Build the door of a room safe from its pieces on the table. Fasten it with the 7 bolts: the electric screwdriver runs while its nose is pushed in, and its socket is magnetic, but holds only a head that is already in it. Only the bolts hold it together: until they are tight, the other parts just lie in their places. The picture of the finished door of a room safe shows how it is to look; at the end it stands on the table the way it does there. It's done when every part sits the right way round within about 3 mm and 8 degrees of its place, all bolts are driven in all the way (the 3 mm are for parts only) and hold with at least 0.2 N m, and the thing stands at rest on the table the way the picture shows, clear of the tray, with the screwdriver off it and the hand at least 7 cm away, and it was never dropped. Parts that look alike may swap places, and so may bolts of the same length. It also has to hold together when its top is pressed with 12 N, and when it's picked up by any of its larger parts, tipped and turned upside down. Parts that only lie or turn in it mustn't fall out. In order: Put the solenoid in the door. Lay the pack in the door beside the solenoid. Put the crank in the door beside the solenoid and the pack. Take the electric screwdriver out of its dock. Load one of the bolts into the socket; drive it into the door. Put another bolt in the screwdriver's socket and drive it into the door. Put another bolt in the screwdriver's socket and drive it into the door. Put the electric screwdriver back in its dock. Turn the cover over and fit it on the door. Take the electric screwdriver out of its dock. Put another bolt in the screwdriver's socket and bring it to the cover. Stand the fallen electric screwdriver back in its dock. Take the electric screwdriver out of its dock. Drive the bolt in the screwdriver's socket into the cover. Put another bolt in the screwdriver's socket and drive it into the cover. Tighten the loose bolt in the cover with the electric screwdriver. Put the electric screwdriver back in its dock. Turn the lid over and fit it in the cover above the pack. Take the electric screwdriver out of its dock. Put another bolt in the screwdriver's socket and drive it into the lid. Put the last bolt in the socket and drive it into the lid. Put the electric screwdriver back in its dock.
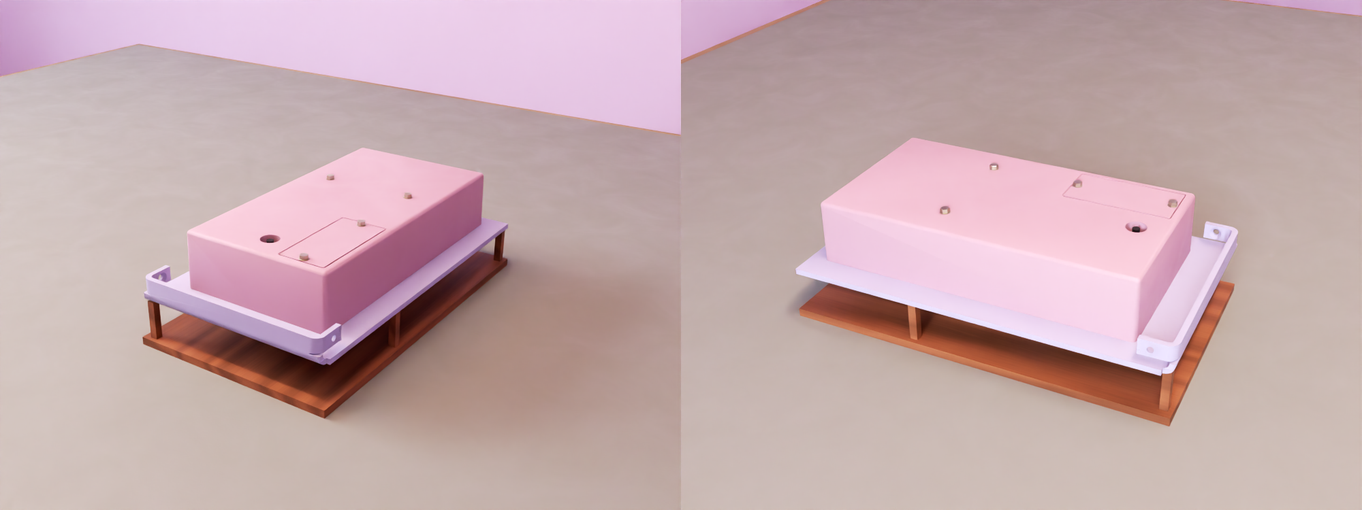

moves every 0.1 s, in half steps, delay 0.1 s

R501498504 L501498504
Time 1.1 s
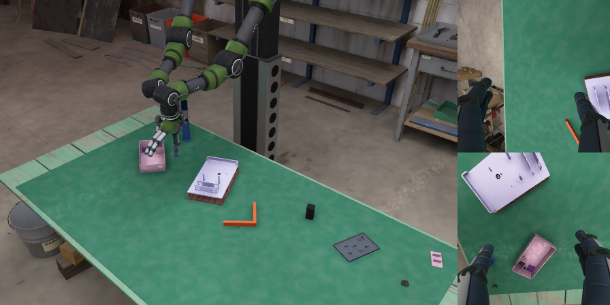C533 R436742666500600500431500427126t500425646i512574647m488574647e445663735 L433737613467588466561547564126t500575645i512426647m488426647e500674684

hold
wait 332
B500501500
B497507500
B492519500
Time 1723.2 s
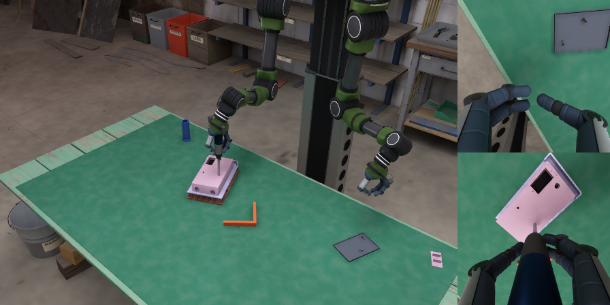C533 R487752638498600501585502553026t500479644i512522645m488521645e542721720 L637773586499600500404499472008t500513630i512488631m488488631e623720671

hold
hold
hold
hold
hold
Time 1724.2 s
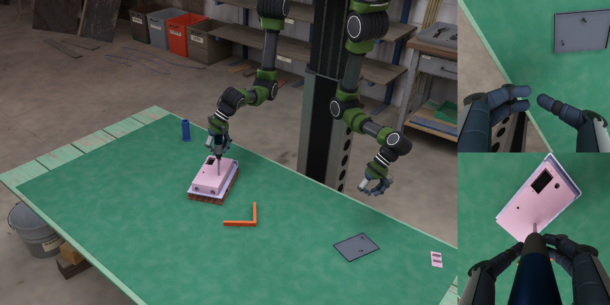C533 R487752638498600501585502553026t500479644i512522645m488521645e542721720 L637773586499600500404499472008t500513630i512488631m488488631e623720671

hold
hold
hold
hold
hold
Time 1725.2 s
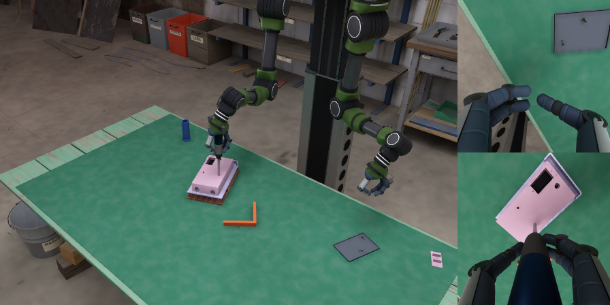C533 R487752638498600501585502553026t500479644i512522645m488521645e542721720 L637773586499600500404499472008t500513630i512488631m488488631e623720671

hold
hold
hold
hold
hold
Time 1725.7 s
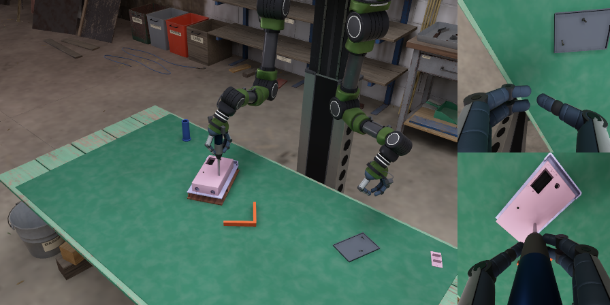C533 R487752638498600501585502553026t500479644i512522645m488521645e542721720 L637773586499600500404499472008t500513630i512488631m488488631e623720671

hold
hold
hold
hold
hold
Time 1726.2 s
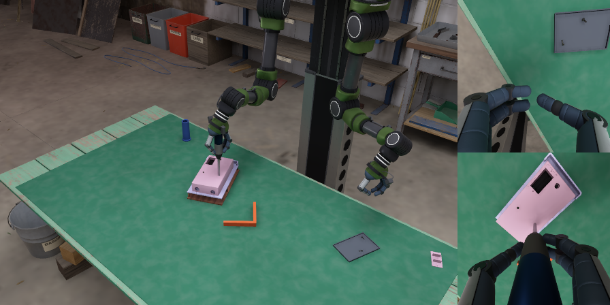C533 R487752638498600501585502553026t500479644i512522645m488521645e542721720 L637773586499600500404499472008t500513630i512488631m488488631e623720671

hold
hold
hold
hold
hold
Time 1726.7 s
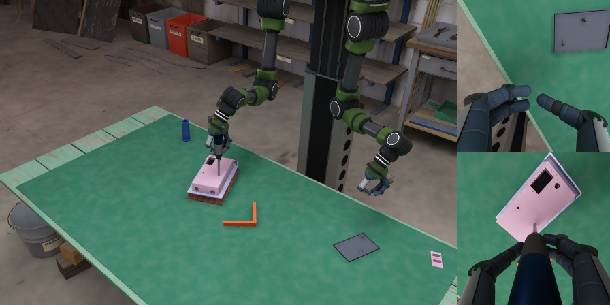C533 R487752638498600501585502553026t500479644i512522645m488521645e542721720 L637773586499600500404499472008t500513630i512488631m488488631e623720671

hold
hold
hold
hold
hold
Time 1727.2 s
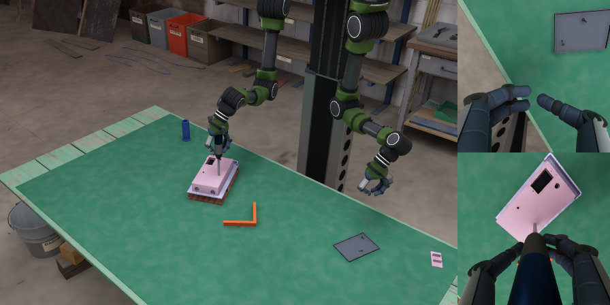C533 R487752638498600501585502553026t500479644i512522645m488521645e542721720 L637773586499600500404499472008t500513630i512488631m488488631e623720671

hold
hold
hold
hold
hold
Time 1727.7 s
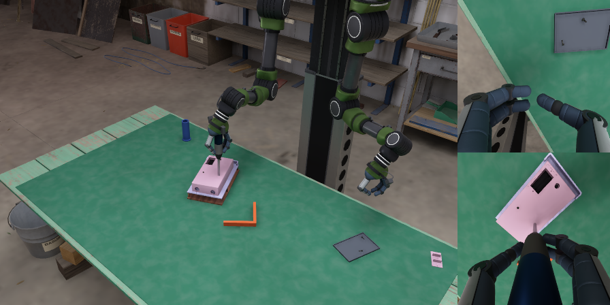C533 R487752638498600501585502553026t500479644i512522645m488521645e542721720 L637773586499600500404499472008t500513630i512488631m488488631e623720671

hold
hold
R503522507
R503504507
R501482506
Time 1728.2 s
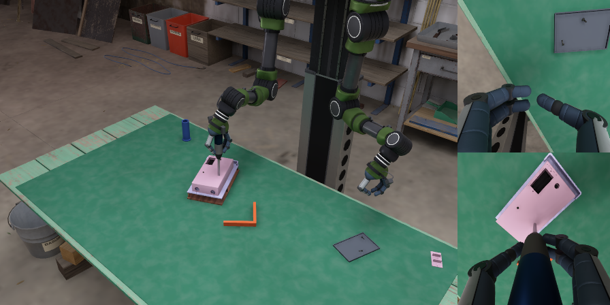C533 R487752639498600501585501553026t500479644i512522645m488521645e542721720 L637773586499600500404500472008t500513630i512488631m488488631e623721671

R499450504500504498500
R493422503500508500500m500484495
R487400506498514500500t500520492
R474398510498518500500i500482494m500482494
R453414514498522500500
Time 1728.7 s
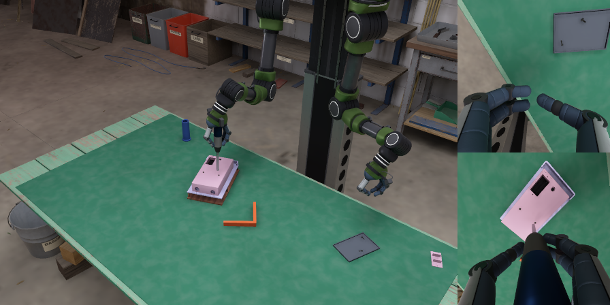C533 R484737639498600501589501546026t500479644i512523646m488522646e539720716 L636773586500600500404500472008t500513630i512488631m488488631e623721671

R436446515498522500500
R430494516498522500500
R436534515498520500500
R451558514498518500500
R466560510498516502500
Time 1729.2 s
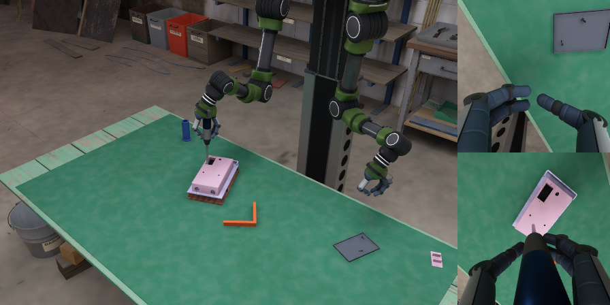C533 R473737641499600500594501535026t500479644i512523646m488522646e534718712 L636773586500600500404500472008t500513630i512488631m488488631e623720671

R480550509500512502500
R489536506500510502500
Rt500519493
hold
hold
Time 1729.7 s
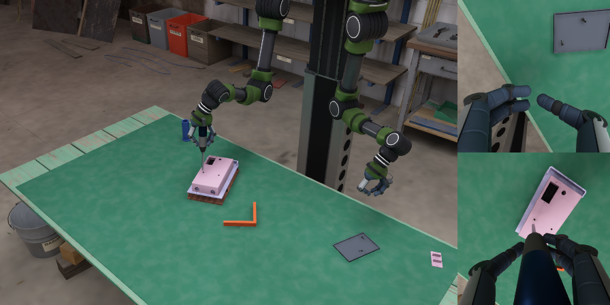C533 R470745642498600499596502528026t500479644i512523646m488522646e535719714 L636773586500600500404500472008t500513630i512488631m488488631e623720671

hold
R502498502
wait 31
Rt500519493
hold
hold
hold
hold
hold
Ri500482493
hold
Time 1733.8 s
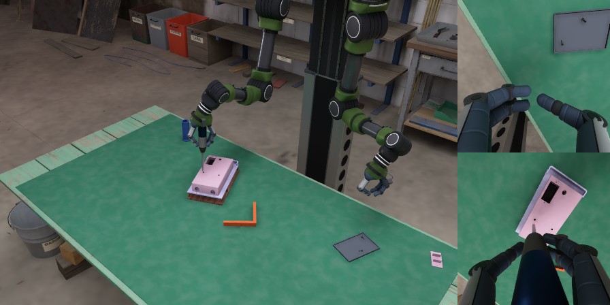C533 R470745642498600499596502528026t500479644i512522646m488522646e535719714 L636773586500600500404500472008t500513630i512488631m488488631e623720671

hold
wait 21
R501498504
R502498511
R501498514
R501500516
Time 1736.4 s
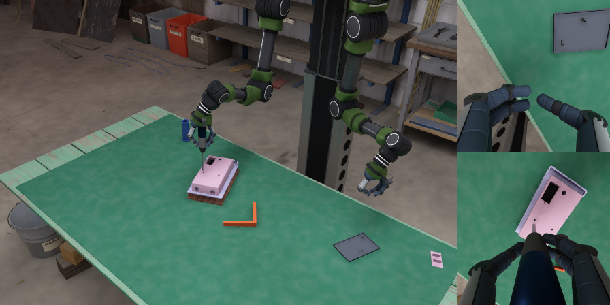C533 R470745643498600499596502528026t500479644i512522646m488522646e535719715 L636773586500600500404500472008t500513630i512488631m488488631e623720671

R499500516
R500502514
R500504510
R501508508
R501508506
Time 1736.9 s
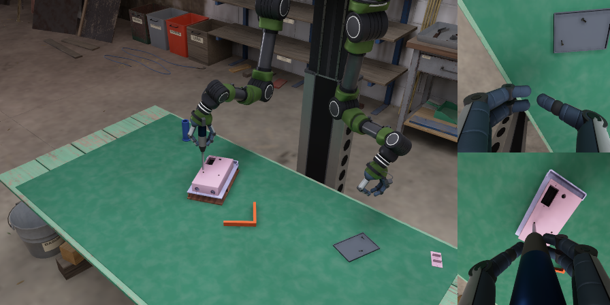C533 R470746645498600499596502528026t500479644i512522646m488522646e536719716 L636773586500600500404500472008t500513630i512488631m488488631e623720671

R501508504
R504506503
R502504502
R502504500
R502504500
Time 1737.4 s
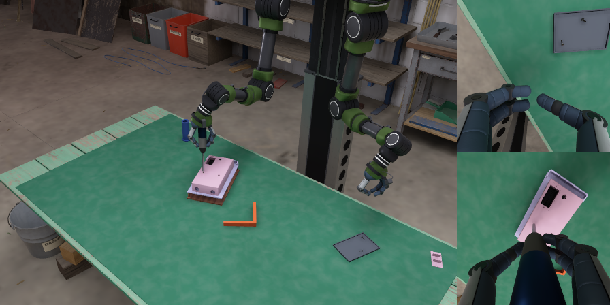C533 R470748646498600499596502528026t500479644i512522646m488522646e537720717 L636773586500600500404500472008t500513630i512488631m488488631e623720671

R502504500
R502506502
R502506502
R502506502
R502508502t500519493
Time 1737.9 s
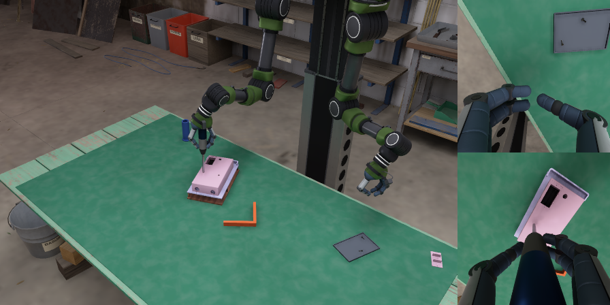C533 R470749646498600499596502528026t500479644i512522646m488522646e537720717 L636773586500600500404500472008t500513630i512488631m488488631e623720671

R502496502
hold
hold
hold
hold
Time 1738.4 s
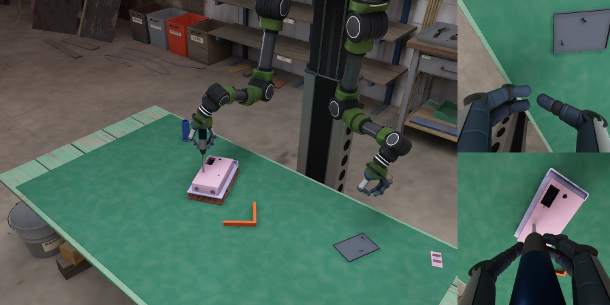C533 R470749646498600499596502528026t500479644i512522646m488521646e537720717 L636773586500600500404500472008t500513630i512488631m488488631e623720671

hold
hold
hold
hold
hold
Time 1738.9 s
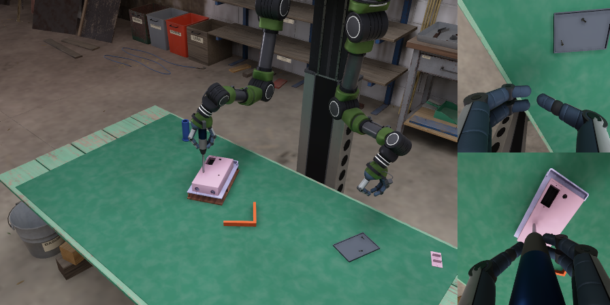C533 R470749646498600499596502528026t500479645i512522646m488521646e537720717 L636773586500600500404500472008t500513630i512488631m488488631e623720671

hold
hold
hold
hold
hold
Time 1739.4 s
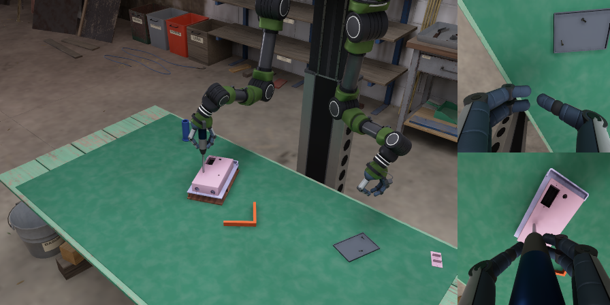C533 R470749646498600499596502528026t500478645i512522646m488521646e537720717 L636773586500600500404500472008t500513630i512488631m488488631e623720671

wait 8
Ri500483494
hold
hold
hold
hold
hold
hold
hold
R500492500
R502488500
R500486502
R499490504
hold
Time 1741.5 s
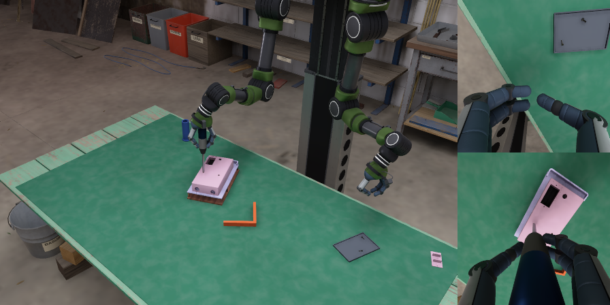C533 R470748646498600499596502528026t500478645i512522646m488521646e537720717 L636773586500600500404500472008t500513630i512488631m488488631e623720671

R499498504
hold
R502502502
R502502502
R502504502
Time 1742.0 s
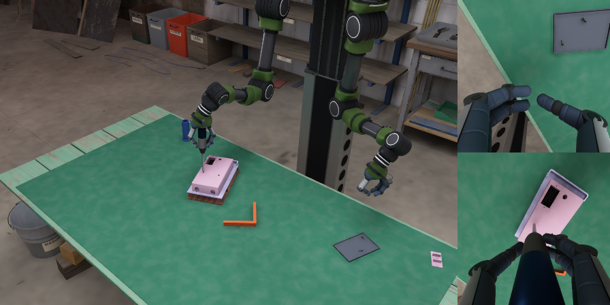C533 R469749646498600499596502528026t500478645i512522646m488521646e537720717 L636773586500600500404500472008t500513630i512488631m488488631e623720671

R502504502
R502504502
R502506502m500482493
R502508502
R502496502
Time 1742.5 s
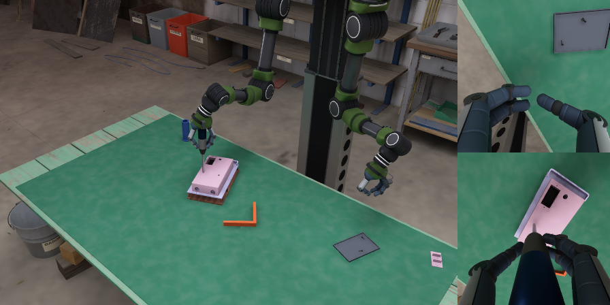C533 R470749646498600499596502528026t500478645i512522646m488521646e537720717 L636773586500600500404500472008t500513630i512488631m488488631e623720671

Rm500483494
hold
hold
hold
hold
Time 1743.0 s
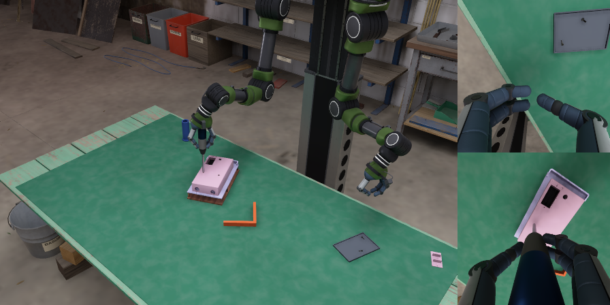C533 R470749646498600499596502528026t500478645i512522646m488521646e537720717 L636773586500600500404500472008t500513630i512488631m488488631e623720671

hold
hold
hold
hold
hold
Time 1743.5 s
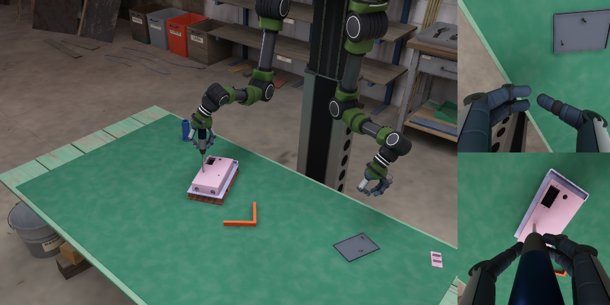C533 R470749646498600499596502528026t500478645i512522646m488521646e537720717 L636773586500600500404500472008t500513630i512488631m488488631e623720671

hold
hold
hold
hold
hold
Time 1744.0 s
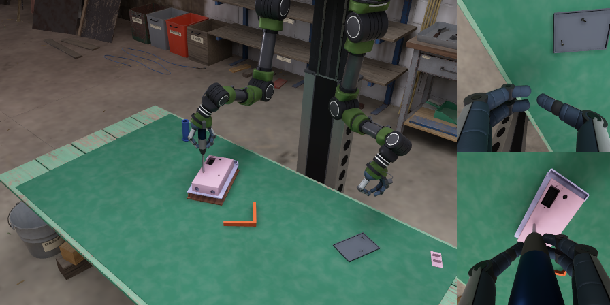C533 R470749646498600499596502528026t500478645i512522646m488521646e537720717 L636773586500600500404500472008t500513630i512488631m488488631e623720671

hold
hold
hold
hold
hold
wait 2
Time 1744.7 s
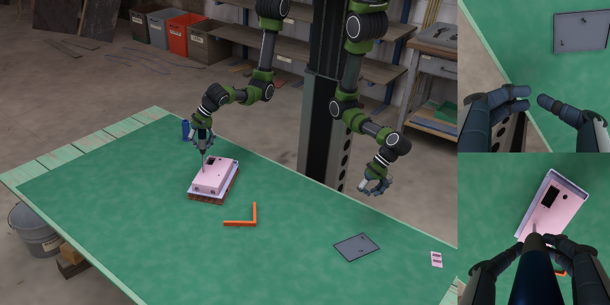C533 R470749646498600499596502528026t500478645i512522646m488521646e537720717 L636773586500600500404500472008t500513630i512488631m488488631e623720671

hold
hold
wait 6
R502504502
R502512502
R502522502
